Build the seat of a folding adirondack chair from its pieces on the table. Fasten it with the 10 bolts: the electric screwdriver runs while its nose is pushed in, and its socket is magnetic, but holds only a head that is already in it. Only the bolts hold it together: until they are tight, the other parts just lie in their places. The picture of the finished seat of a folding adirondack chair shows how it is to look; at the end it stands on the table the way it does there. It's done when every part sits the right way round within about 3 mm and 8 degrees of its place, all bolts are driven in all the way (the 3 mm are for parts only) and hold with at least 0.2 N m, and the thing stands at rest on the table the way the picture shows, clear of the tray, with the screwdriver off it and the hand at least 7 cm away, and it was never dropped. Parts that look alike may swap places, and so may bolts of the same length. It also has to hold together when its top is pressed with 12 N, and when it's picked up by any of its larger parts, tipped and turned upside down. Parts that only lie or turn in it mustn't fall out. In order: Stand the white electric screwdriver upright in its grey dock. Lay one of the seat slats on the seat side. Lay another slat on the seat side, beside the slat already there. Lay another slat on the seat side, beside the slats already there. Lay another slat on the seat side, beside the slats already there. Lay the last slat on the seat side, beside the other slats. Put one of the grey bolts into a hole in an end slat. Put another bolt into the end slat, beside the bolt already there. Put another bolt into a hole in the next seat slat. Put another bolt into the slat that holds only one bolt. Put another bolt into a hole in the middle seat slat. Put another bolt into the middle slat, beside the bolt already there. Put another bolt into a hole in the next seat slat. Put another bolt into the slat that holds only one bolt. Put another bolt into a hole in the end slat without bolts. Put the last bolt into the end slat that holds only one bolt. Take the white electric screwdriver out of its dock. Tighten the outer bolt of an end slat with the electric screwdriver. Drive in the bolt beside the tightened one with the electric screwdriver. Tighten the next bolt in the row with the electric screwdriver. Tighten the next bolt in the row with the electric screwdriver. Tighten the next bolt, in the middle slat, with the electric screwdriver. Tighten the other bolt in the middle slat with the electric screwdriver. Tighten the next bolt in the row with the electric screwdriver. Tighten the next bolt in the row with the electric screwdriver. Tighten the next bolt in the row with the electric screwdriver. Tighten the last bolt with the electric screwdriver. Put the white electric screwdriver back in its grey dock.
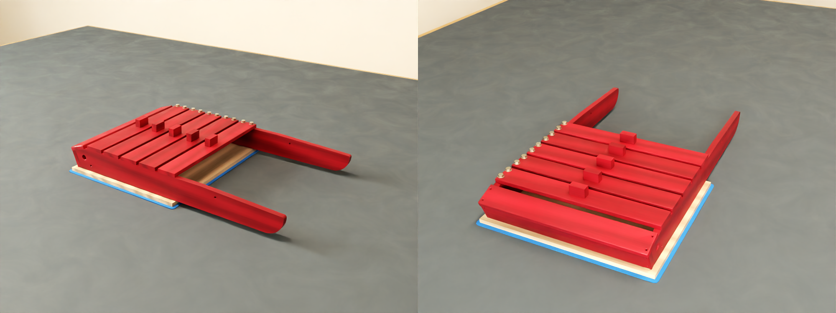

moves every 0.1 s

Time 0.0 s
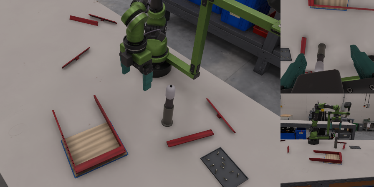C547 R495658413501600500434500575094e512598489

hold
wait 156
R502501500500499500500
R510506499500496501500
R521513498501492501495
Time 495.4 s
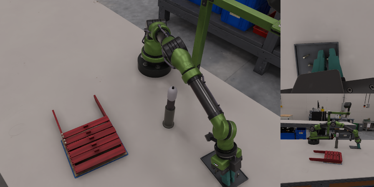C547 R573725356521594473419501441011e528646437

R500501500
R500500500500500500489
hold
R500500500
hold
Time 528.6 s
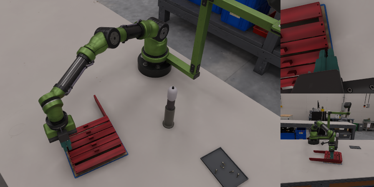C547 R432715384504600493411500455005e469645454

hold
hold
R499500500
R499498500
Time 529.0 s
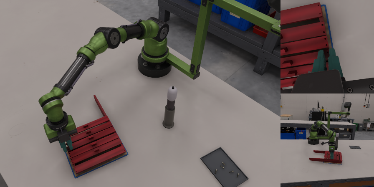C547 R432715384504600493411500455011e469645454

R499495500
R500489500
R503481500
R513474499500499501500
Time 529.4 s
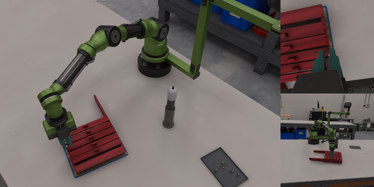C547 R433709384504600493411500455011e470643455

R528471499500499502500
R539471498500499503500
R543473498500499503500
R545476497499499503500
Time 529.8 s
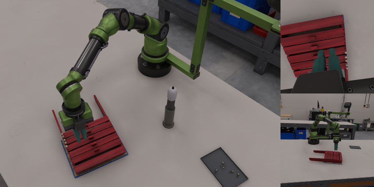C547 R450697383499600492412496453011e478629458

R547480497498498503500
R548483497498498503500
R548486497498498503500
R549488496498498502500
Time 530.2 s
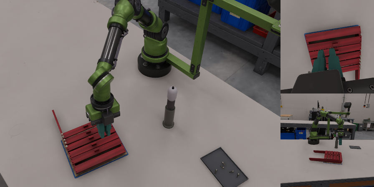C547 R471690382495599489413490451011e489618462

R550490496498498502500
R552492496497498502500
R552495495497498501500
R551498495496498501500
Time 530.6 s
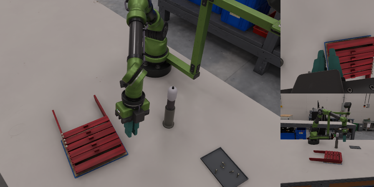C547 R493687380493598484415486449011e498612464

R551500496496498501500
R551502497496497500500
R551503496496497500500
R551504495496497499500
